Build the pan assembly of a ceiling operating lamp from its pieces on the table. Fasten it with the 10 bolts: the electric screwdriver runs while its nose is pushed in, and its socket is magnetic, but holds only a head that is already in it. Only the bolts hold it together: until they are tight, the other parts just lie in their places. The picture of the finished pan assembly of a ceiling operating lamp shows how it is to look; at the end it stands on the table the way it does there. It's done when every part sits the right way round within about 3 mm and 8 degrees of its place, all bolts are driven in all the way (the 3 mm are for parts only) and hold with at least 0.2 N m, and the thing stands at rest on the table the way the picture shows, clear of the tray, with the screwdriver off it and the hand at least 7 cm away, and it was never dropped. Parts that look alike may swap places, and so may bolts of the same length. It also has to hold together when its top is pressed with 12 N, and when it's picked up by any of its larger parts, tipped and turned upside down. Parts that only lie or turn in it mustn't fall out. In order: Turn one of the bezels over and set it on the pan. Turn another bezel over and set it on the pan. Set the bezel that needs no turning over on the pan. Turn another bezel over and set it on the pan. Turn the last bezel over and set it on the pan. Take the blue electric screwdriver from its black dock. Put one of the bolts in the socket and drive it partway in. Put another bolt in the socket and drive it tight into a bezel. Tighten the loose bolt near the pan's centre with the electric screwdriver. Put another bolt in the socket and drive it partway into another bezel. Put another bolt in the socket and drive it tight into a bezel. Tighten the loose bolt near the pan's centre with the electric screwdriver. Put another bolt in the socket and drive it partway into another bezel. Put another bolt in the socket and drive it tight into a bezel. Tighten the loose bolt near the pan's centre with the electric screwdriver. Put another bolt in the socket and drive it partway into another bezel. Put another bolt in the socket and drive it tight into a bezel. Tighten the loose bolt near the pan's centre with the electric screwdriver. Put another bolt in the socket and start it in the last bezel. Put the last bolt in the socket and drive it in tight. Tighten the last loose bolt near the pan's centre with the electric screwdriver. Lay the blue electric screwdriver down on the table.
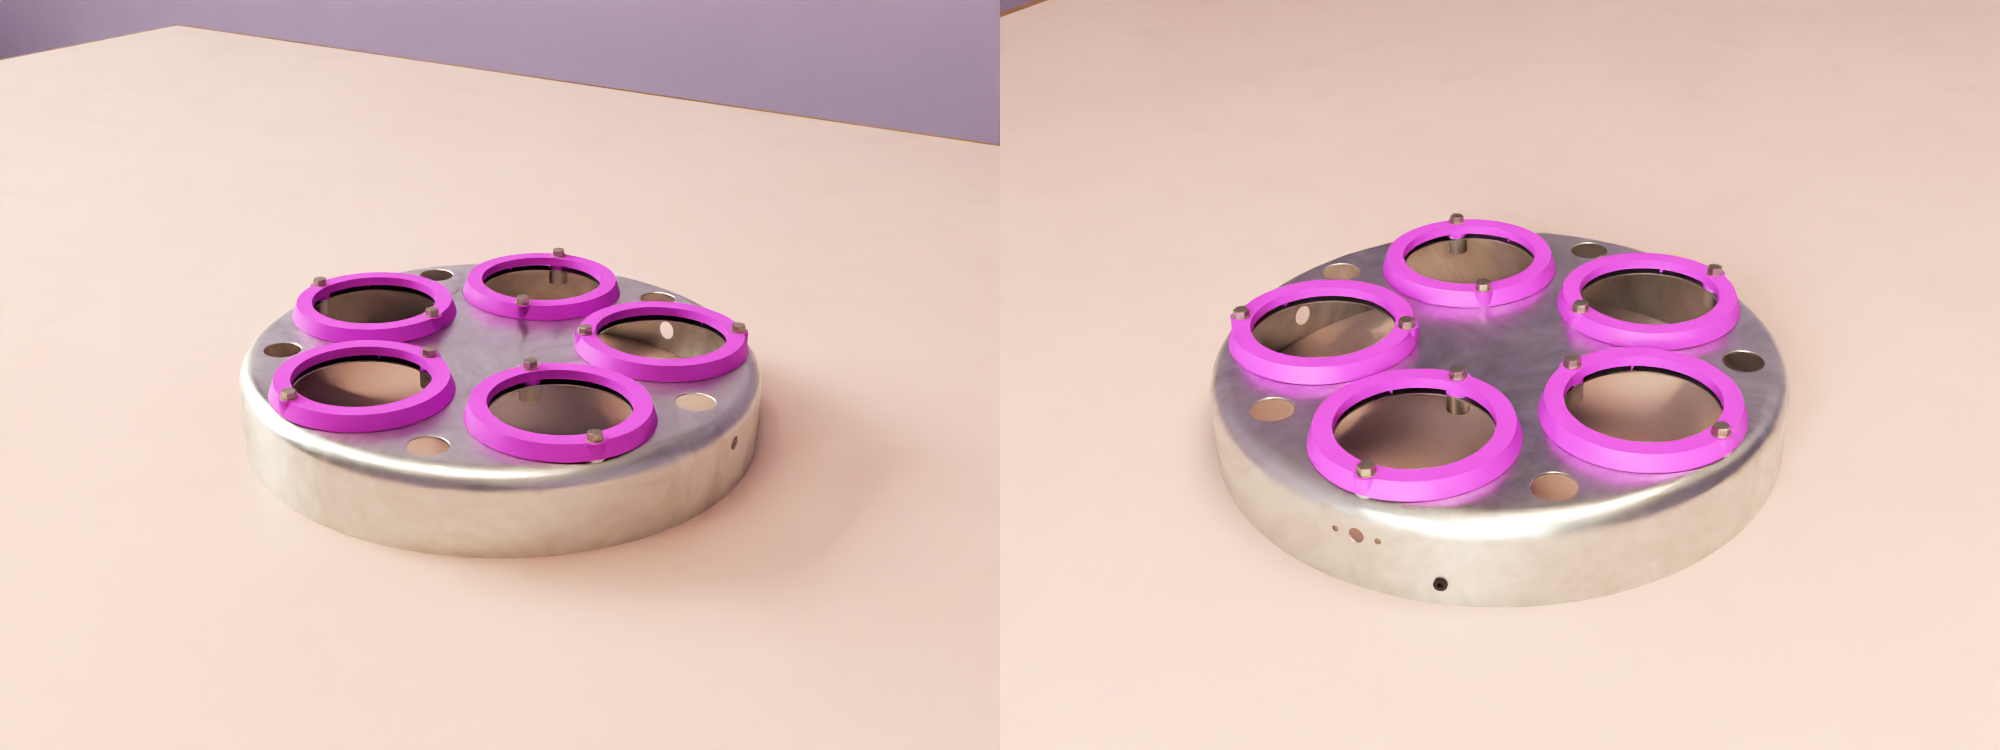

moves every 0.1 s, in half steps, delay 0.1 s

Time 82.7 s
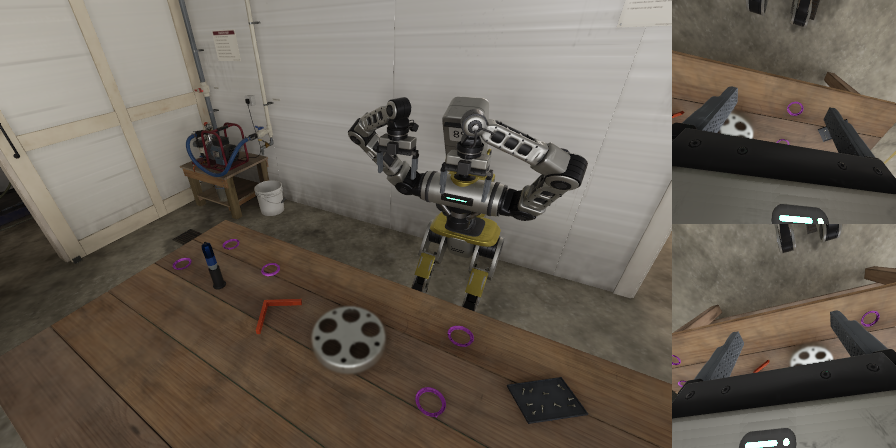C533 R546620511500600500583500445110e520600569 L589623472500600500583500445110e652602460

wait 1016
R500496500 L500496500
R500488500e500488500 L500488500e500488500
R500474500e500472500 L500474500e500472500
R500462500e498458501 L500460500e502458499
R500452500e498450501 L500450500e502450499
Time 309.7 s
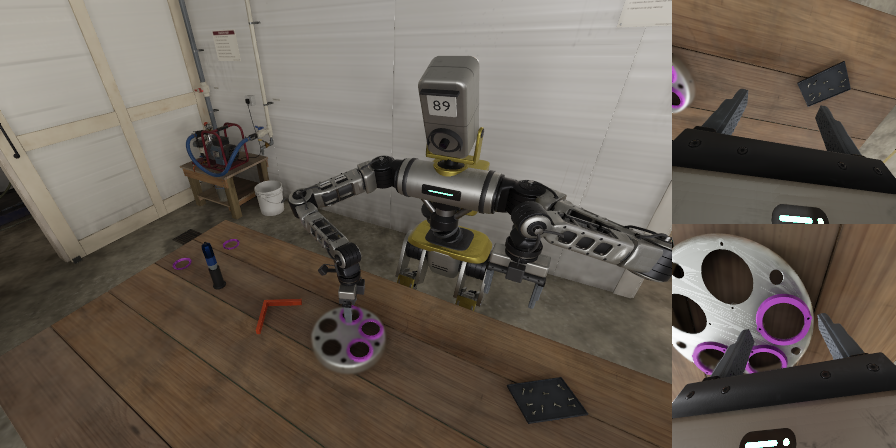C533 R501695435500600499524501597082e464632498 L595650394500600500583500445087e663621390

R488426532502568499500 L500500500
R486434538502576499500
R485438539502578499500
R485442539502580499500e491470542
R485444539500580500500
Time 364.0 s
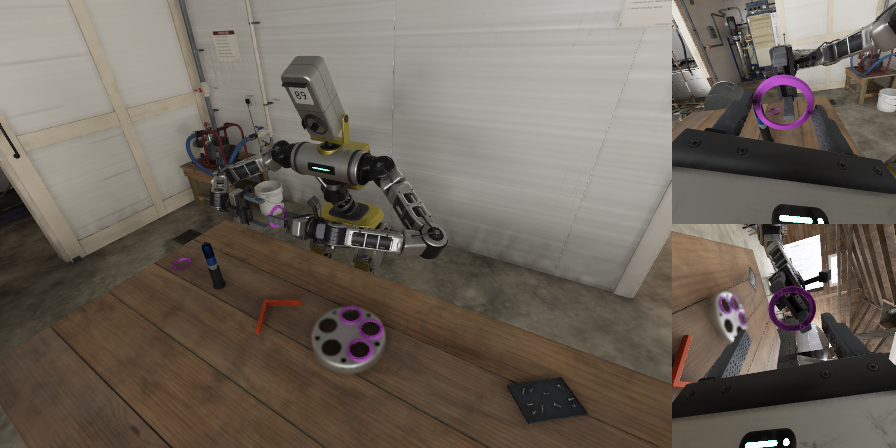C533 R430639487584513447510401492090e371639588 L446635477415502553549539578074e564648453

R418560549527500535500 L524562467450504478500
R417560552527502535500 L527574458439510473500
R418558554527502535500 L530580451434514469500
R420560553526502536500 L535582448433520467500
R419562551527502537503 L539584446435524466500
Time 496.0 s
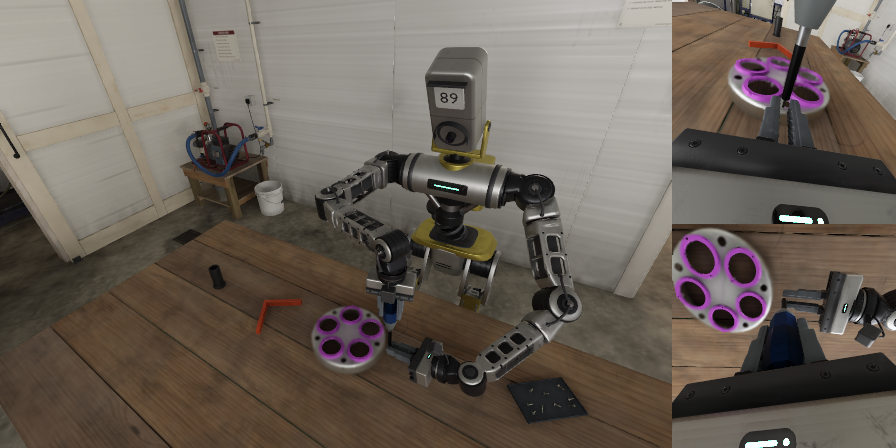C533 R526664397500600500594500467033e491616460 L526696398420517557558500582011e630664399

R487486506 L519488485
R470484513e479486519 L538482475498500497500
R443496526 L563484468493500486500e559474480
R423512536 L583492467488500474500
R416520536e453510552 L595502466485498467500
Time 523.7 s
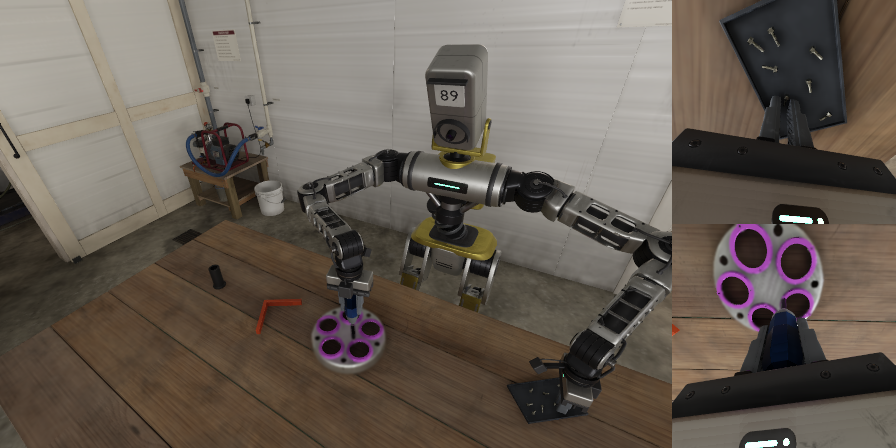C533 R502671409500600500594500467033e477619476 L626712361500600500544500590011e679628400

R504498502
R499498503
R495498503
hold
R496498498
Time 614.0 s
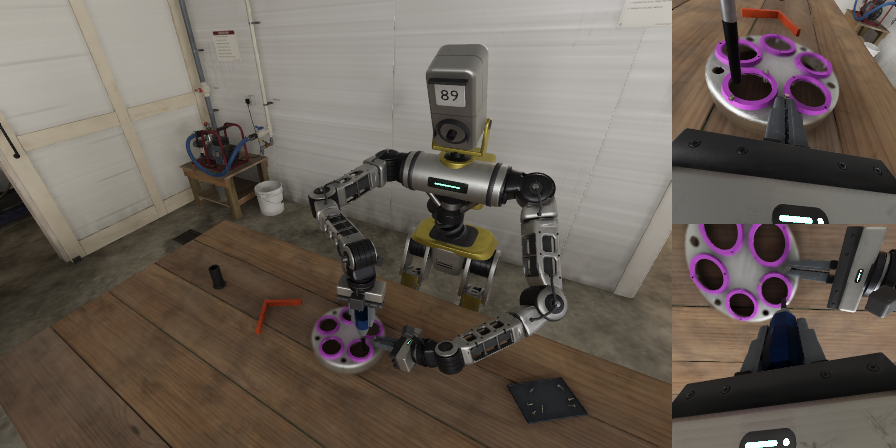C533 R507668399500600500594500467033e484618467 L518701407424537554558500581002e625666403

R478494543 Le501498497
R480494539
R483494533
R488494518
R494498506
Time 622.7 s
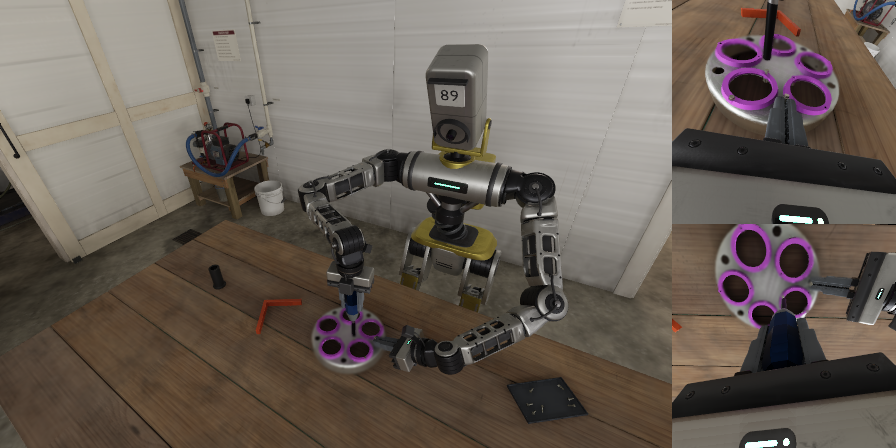C533 R502668408500600500594500467033e477619476 L518701407424537554558500581002e625666403

R500514500e499500503
R498512501 Le500500500
R498508501
R500508500 L502512499
R499504498
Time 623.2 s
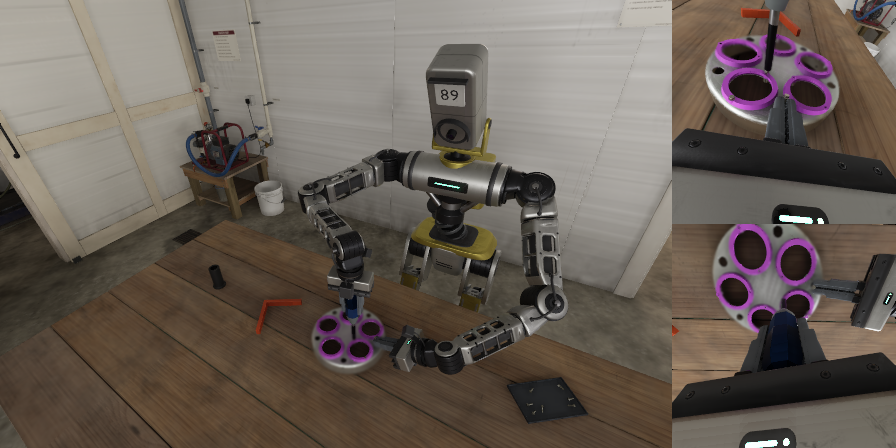C533 R502672409500600500594500467033e477620476 L518701407424536554558500581002e625666403

R499508498
R499510498
R499510498
R500510500
R498510501
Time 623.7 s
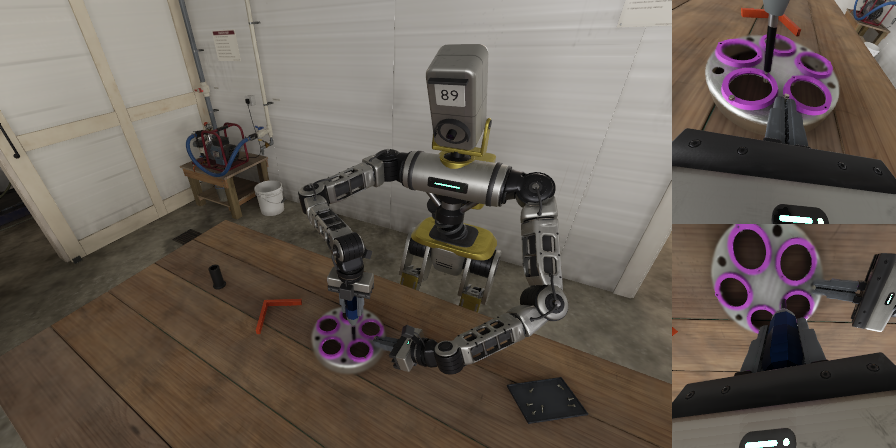C533 R502672409499600500594500467033e477620476 L518701407424537554558501581002e625666403

hold
hold
hold
R499510498
hold
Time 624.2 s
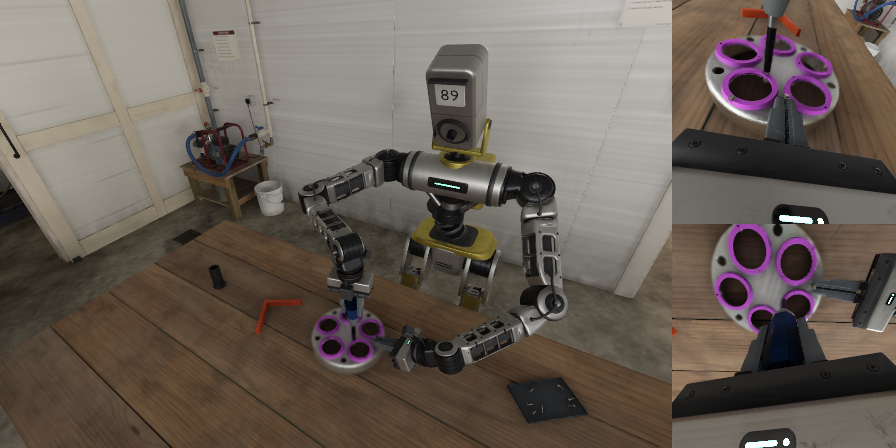C533 R502673409500600500594500467033e477621476 L518701407424537554558501581002e625666403

R500510500
R498510501
hold
R497510499
R499512498
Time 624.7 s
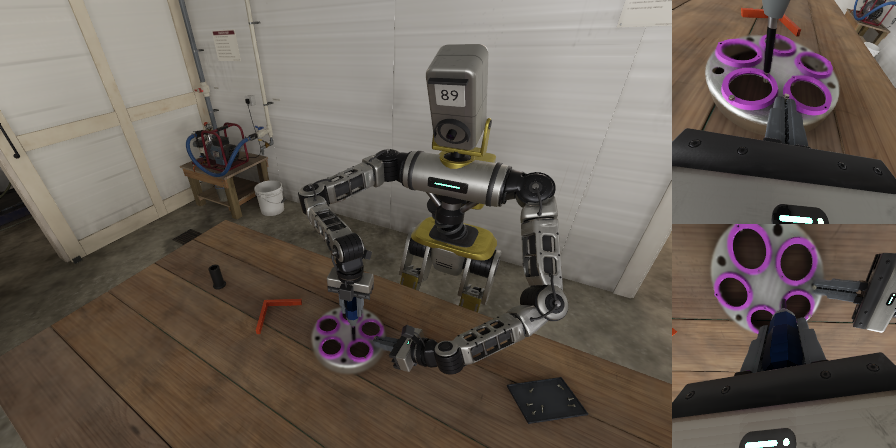C533 R502673409500600500594500467033e477621476 L518701407424537554558501581002e625666403

hold
hold
hold
hold
hold
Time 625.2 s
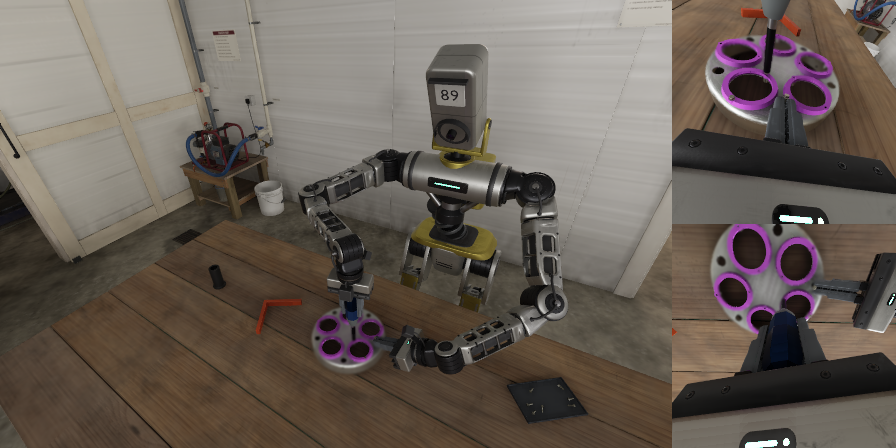C533 R502673409500600500594500467033e477621476 L518701407424537554558501581002e625666403

hold
hold
Re498498501
R500510500
hold
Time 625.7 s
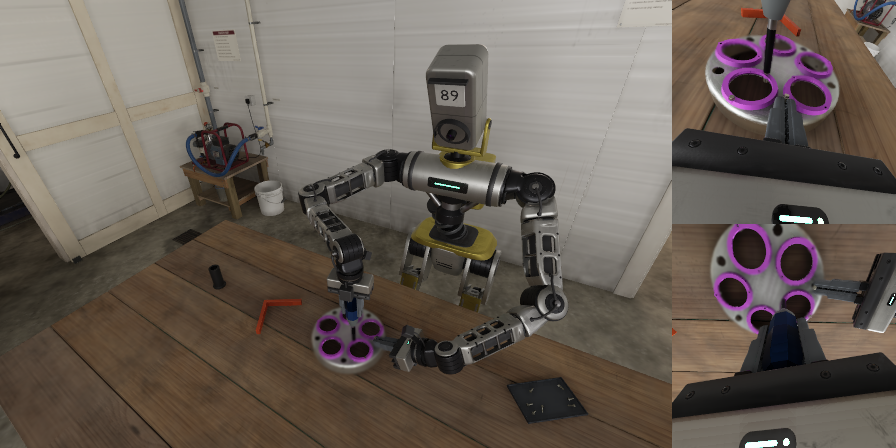C533 R502673409500600500594500467033e477620476 L518701407424536554558500581002e625666403

R498512501
hold
hold
hold
hold
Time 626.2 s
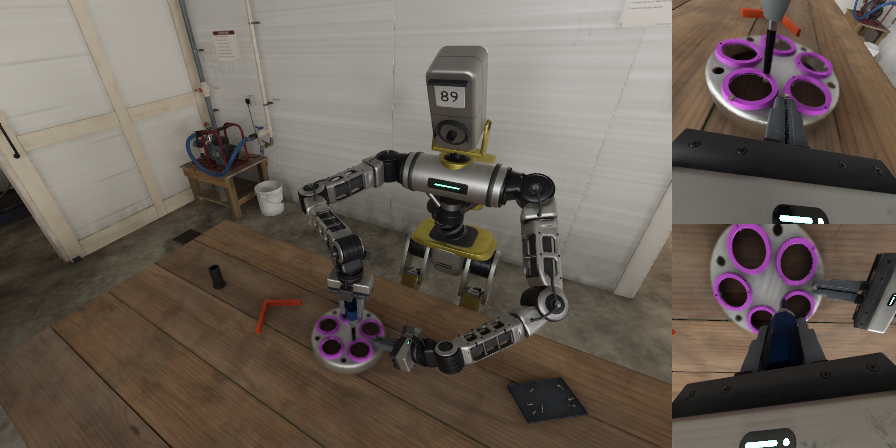C533 R502674409500600500594500467033e477620476 L518701407424537554558500581002e625666403

hold
hold
hold
hold
hold
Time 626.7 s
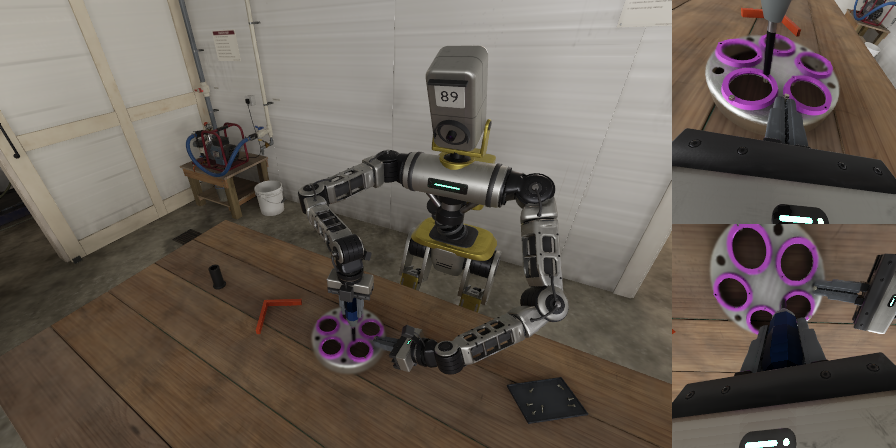C533 R502674409500600500595500468033e477620476 L518701407424537554558500581002e625666403

hold
hold
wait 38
R498500501
R498494501
R498492501
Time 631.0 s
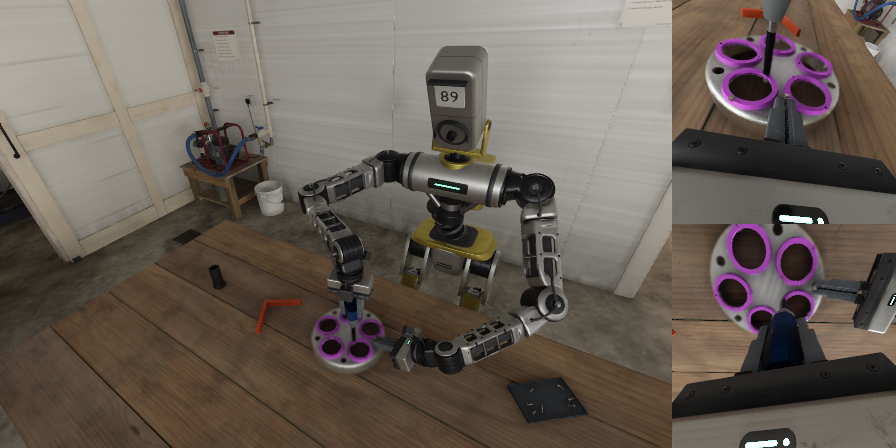C533 R502673409500600499594500467033e477620477 L518701407424536554558500581002e625666403

R500486500
R499476498
R499474498
R499484498
hold
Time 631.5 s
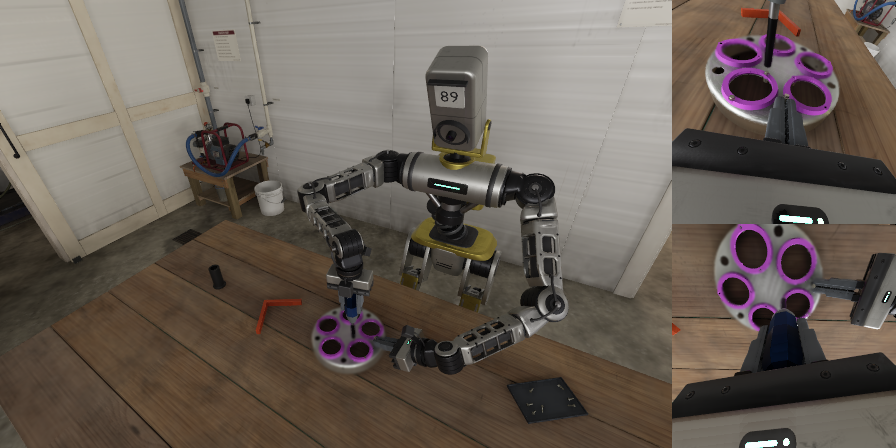C533 R502669409500600500594500467033e477618476 L518701407424537554558500581002e625666403

hold
hold
hold
hold
hold
R500498500
hold
hold
R499498498
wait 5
R502484499 L502502499499500498500
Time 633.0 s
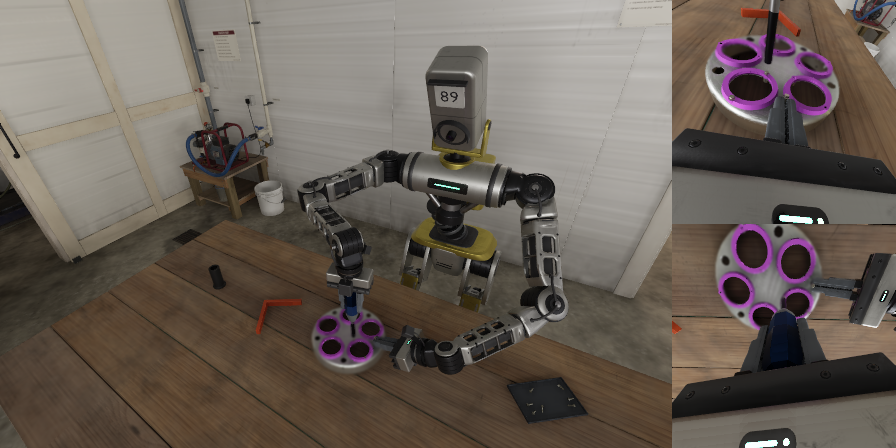C533 R502669409500600500594500467033e477618476 L518701407424537554558500581002e625666403

R503462501 L502490496
R516448492 L511482488503498505500
R534448482 L519478478509500513500
R552464473 L525484469513500516500
R563482468e535484455 L524488467514500517500
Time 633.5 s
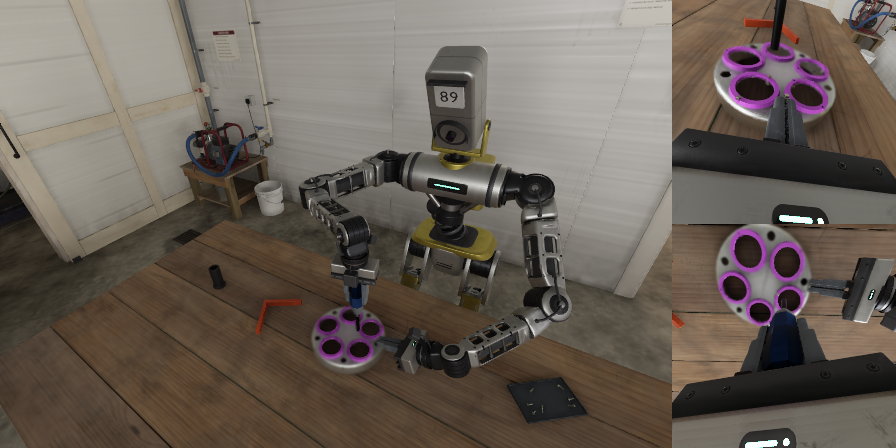C533 R508658405500600500594500467033e480614471 L521698403422529555558500582002e628667403

R568496465 L525488472511500517500
R569498462 L522490476510500515500
R558500469 L515494483
R544498476 L506498494502500503500
R526498488
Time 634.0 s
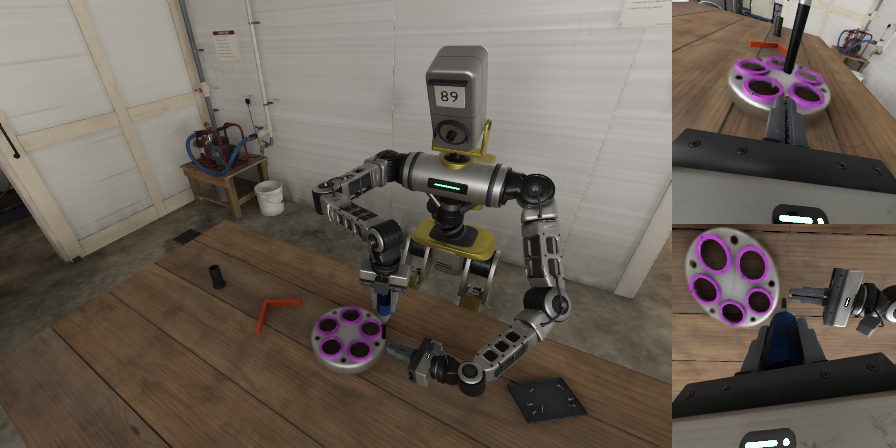C533 R524658397500600500594500467033e491612460 L526696397419517557558500582002e628668404

L498500501
hold
hold
R500498500
hold
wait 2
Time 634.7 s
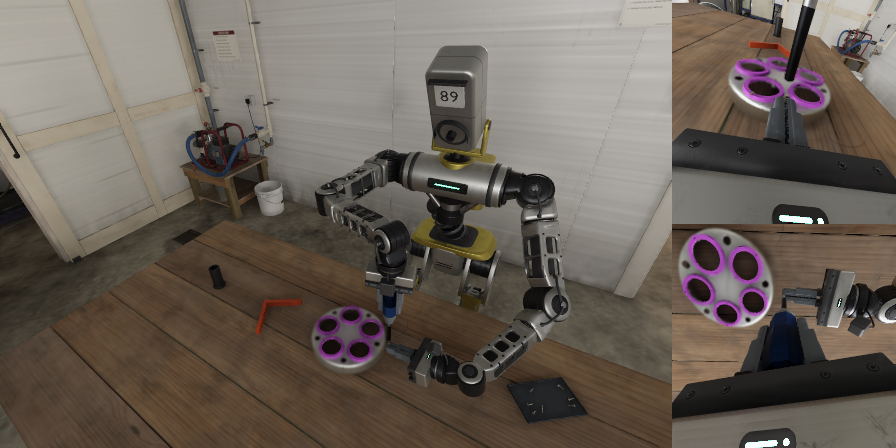C533 R525658396500600500594500467033e492612459 L525696398419516557558500582002e628668404

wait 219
R500500500
R501506502
R501512504
R501514504
R499514503
R498510501
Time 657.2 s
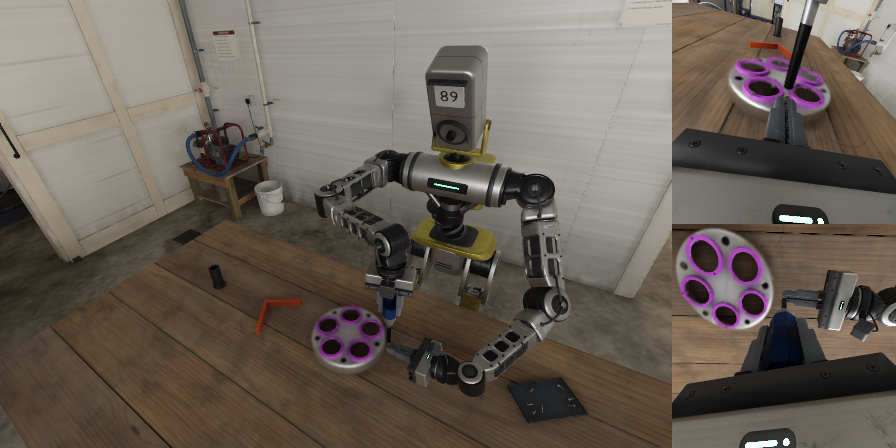C533 R526661397500600500594500467033e491614460 L525696398419516557558500582002e628668404

R500506500
R500504500
R500504500
R498504501
R500506500
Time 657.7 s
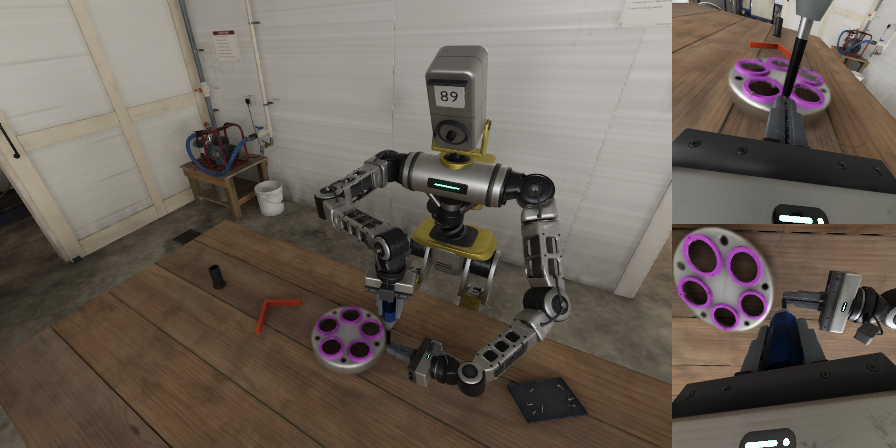C533 R525663397500600500594500467033e491615460 L525696398420517557558500582002e628668404

R500508500 L500498500
R501510502
R499512503
R499512503
R500510500
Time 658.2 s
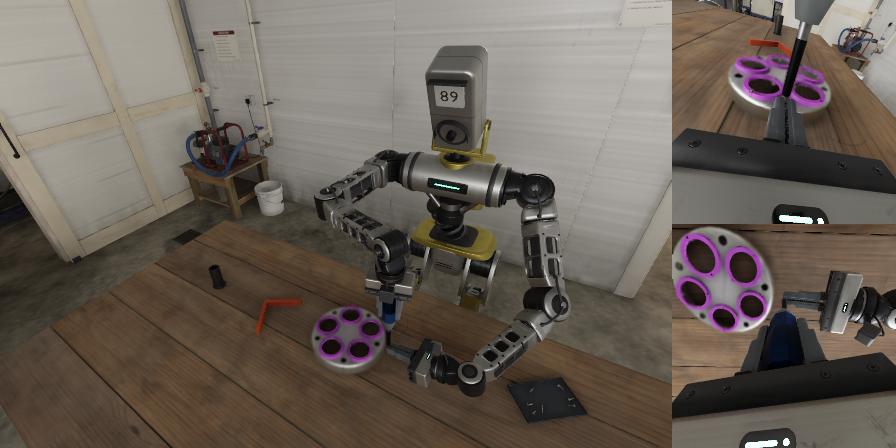C533 R525665397500600500594500467033e491616460 L525697398420518557558500582002e628668404

R500508500 L500492500
hold
hold
R498502501
R498498501e498492501
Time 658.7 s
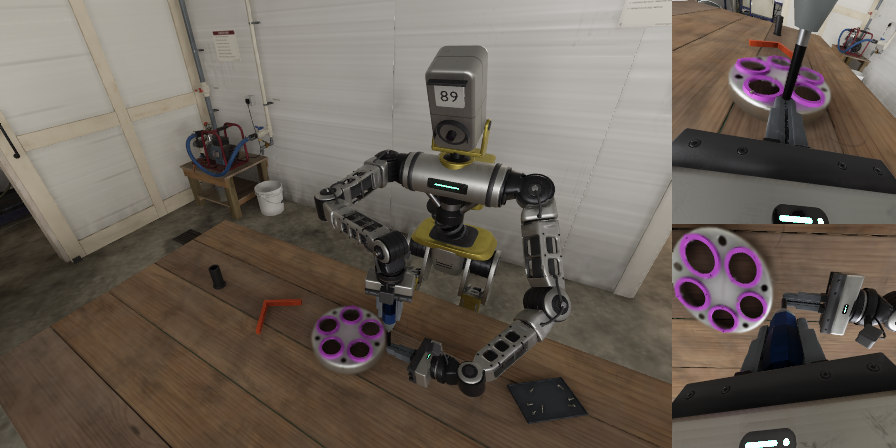C533 R525665397500600500595500467033e491616460 L525696397420517557558500582002e628668404

R500496500
R500496500 L500498500501500502500
hold
hold
hold
hold
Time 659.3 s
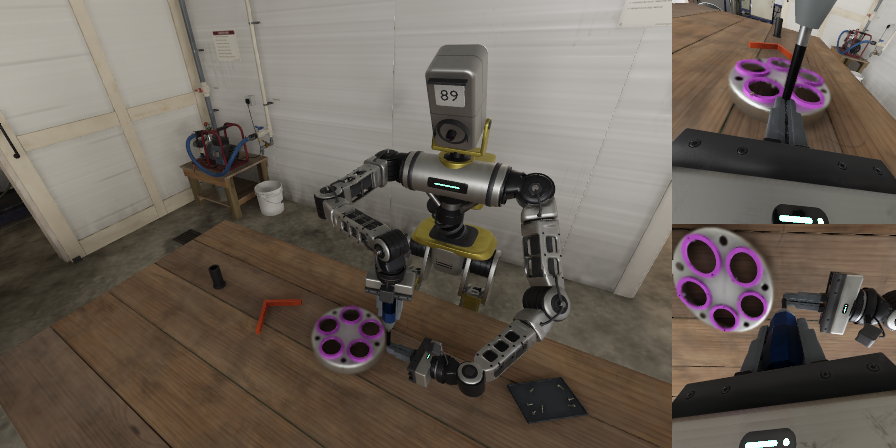C533 R525664397500600500594500467033e491615460 L525696397420516557558500582001e628668404

hold
hold
hold
hold
hold
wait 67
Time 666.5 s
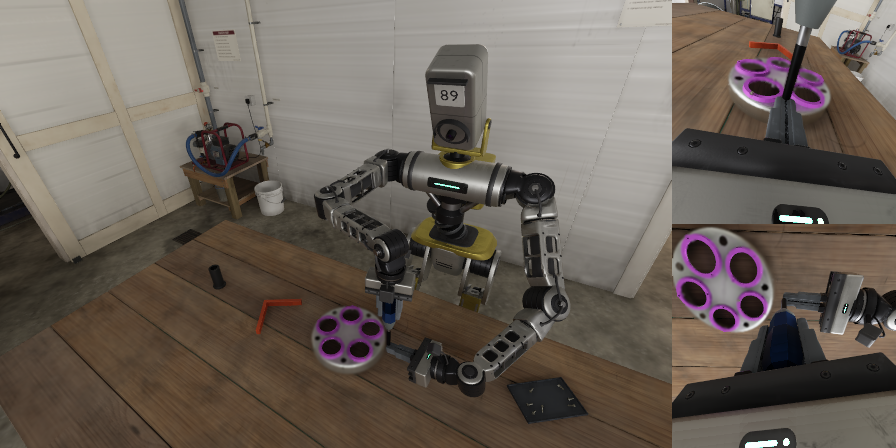C533 R525664397500600500594500467033e491615460 L525696397419516557558500582001e628668405

hold
hold
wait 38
L500500500500500500515
L500500500500500500510
hold
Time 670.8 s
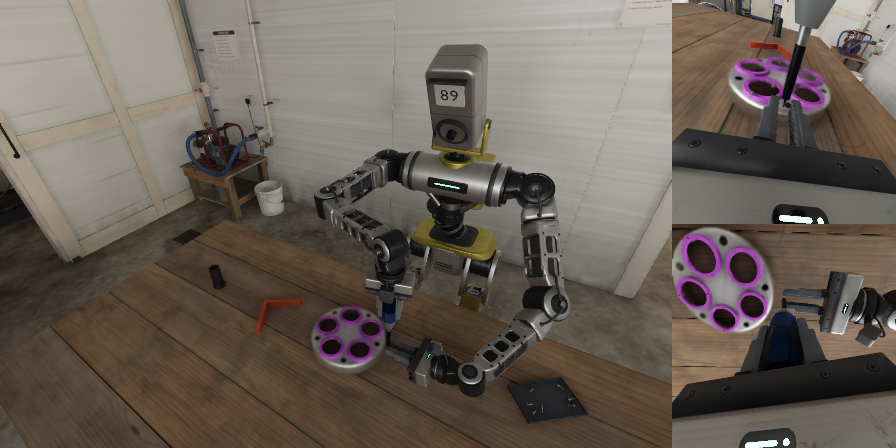C533 R525664397500600500594500467033e491615460 L525696397420516557558500582011e628668404

hold
R499496503 L503500501
R492488510 L515492490499500498500
R482482519 L533484478495500496500
R461492540 L557484467477504487500
